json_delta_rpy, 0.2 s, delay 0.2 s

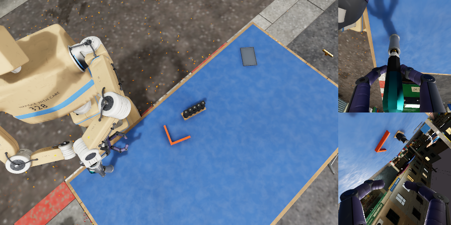R 386 194 180, 35 92 -18, -57 36 74, 40, tips 0 -29 130, 0 28 131. L 446 -9 177, 11 -34 -93, 93 37 -3, 23, tips 0 18 145, 0 -21 146. Base. Camera 613 379 1136, -27 9 -96, 47 88 -5

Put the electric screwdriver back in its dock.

{"right": {"grip": 0.31}, "left": {"position": {"x": -0.7, "y": 0.8, "z": -3.3}, "rotation": {"roll": 0.7, "pitch": 0.0, "yaw": 0.0}, "grip": 0.06}}
